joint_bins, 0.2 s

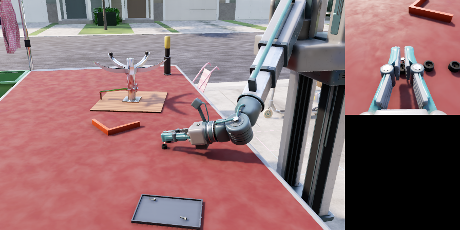R joints -47 60 98 98 -83 -73 -63, 625 303 43, 83 -50 -25, -51 -86 -1, 6. Torso joints 694. Base. Camera 783 1169 456, -19 -91 -36, -98 20 0

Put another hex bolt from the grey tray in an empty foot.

128 127 128 128 127 129 133 0 128 128 128 128
